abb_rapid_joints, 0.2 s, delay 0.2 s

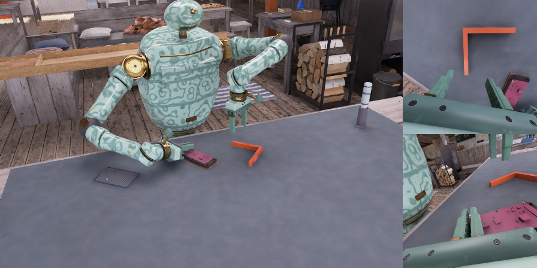R joints 39 54 -45 103 -70 78 -114, 409 -137 796, -22 95 -24, 97 23 1, 6. L joints 119 20 -106 104 -106 91 73, 485 53 864, -1 0 -100, 34 -94 0, 68. Torso joints 197. Base. Camera 1531 -666 1503, -78 41 -47, 49 87 -5
T_ROB_R: MoveAbsJ [38.6,54.1,-45.5,102.8,-69.7,78.1,-114.1], vmax, fine, tool0;
T_ROB_R: g_MoveTo 5.9;
T_ROB_L: MoveAbsJ [118.9,20.3,-106.4,103.7,-106.4,90.5,73.3], vmax, fine, tool0;
T_ROB_L: g_MoveTo 68.1;
Set_torso [196.5];
Set_base [0.0,0.0,0.0];

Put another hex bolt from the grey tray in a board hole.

T_ROB_R: MoveAbsJ [38.8,53.7,-45.7,102.0,-69.9,78.4,-114.6], vmax, fine, tool0;
T_ROB_R: g_MoveTo 3.2;
T_ROB_L: g_MoveTo 68.2;
Set_base [0.0,0.1,0.0];
